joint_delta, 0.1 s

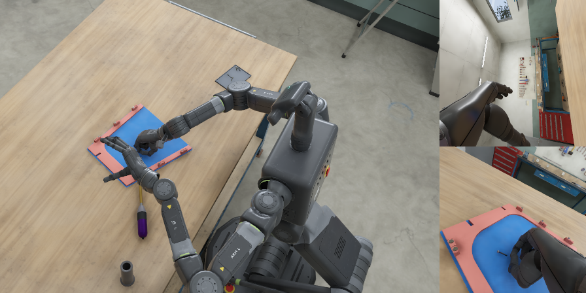R joints 75 12 -78 84 33 -68 77, 591 68 2, 2 24 -97, 100 2 3, 0, tips 16 45 105, 19 50 107, 6 44 66, -10 42 59, -21 41 54. L joints 92 84 -72 127 19 -34 20, 558 335 327, 88 33 -33, -46 75 -48, 96, tips 15 12 123, 21 -106 124, 4 -107 125, -13 -107 121, -27 -101 104. Torso joints 189. Base. Camera 1 1030 1631, 17 -57 -80, -89 -44 12

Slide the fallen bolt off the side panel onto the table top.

R504493501494507502490501t503503498i501497496m500500502r500499502l500499502 Lt500499500i500500500m501500500r500500500l499497499 B500500500
